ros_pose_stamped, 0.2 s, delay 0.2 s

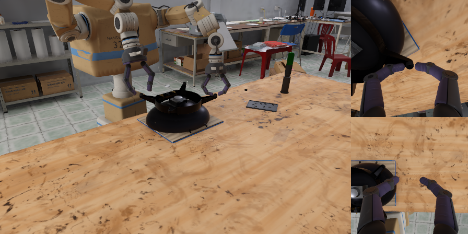R 458 -241 220, 33 -6 -94, -18 -98 0, 46, tips 0 -31 146, 0 31 147. L 545 103 119, 14 -11 -98, 64 77 0, 19, tips 0 19 130, 0 -17 131. Base. Camera 1166 -812 542, -62 65 -43, 73 69 0
right_pose: {position: {x: 0.4579, y: -0.2406, z: 0.2201}, orientation: {x: 0.981, y: -0.086, z: 0.171, w: 0.016}}
right_gripper: {position: 0.0458}
right_thumb: {thumb_x: 0.0000, thumb_y: -0.0314, thumb_z: 0.1456}
right_index: {index_x: 0.0000, index_y: 0.0310, index_z: 0.1469}
left_pose: {position: {x: 0.5451, y: 0.1026, z: 0.1195}, orientation: {x: 0.338, y: 0.937, z: -0.028, w: 0.086}}
left_gripper: {position: 0.0194}
left_thumb: {thumb_x: 0.0000, thumb_y: 0.0187, thumb_z: 0.1301}
left_index: {index_x: 0.0000, index_y: -0.0173, index_z: 0.1308}
base: {forward: 0.0000, left: 0.0000, turn_left: 0.000}

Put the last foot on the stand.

right_gripper: {position: 0.0459}
right_index: {index_x: 0.0000, index_y: 0.0310, index_z: 0.1470}
left_pose: {position: {x: 0.5451, y: 0.1025, z: 0.1261}, orientation: {x: 0.338, y: 0.937, z: -0.028, w: 0.086}}
left_gripper: {position: 0.0214}
left_thumb: {thumb_x: 0.0000, thumb_y: 0.0190, thumb_z: 0.1300}
left_index: {index_x: 0.0000, index_y: -0.0179, index_z: 0.1307}
